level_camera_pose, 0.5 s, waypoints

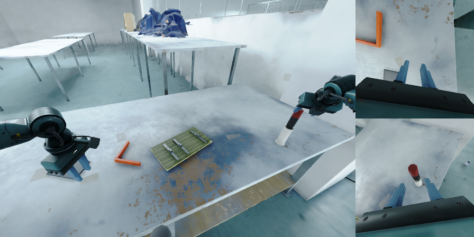R 560 313 503, 31 76 57, 88 0 -48, 52. L -318 404 264, 0 100 0, -16 0 -99, 30. Base. Camera 1318, 0 57 82, 100 0 0
R640578376531576557588500452052 L420601316500600500484500401030 B500500500

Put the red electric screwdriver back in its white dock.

done
